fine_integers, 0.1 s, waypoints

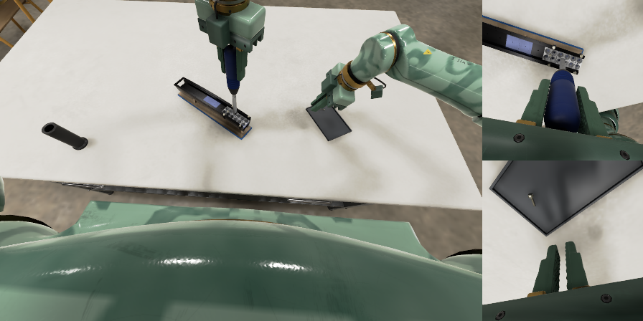R 542 -219 59, 13 26 -96, -99 3 -12, 10. L 486 43 224, 0 0 -100, -50 -86 0, 32. Base. Camera 164 4 490, 36 2 -93, 7 -100 0
54188,-21900,5891,-20101,20331,1409,964,48601,4309,22396,-30319,8160,-42,3243,0,0,0

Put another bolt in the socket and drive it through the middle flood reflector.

55019,-24296,4889,-15790,26456,673,982,48558,4249,22564,-30291,8299,50,47,-1,-65,1
